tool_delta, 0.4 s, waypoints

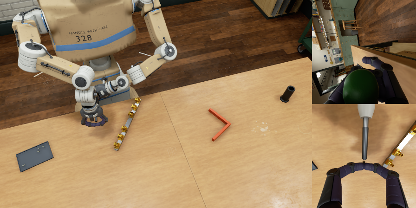R -263 1036 629, 0 100 1, 99 0 14, 0, tips 0 -7 129, 0 6 130. L -356 1063 796, -89 43 -15, 43 90 6, 0, tips 0 4 140, 0 19 67. Base. Camera 1131, 1 81 59, 100 -1 0

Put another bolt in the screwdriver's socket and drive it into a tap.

R500500500500500500501t500502499i500495497 L493501502499500500500t500493498i498470453 B500500500
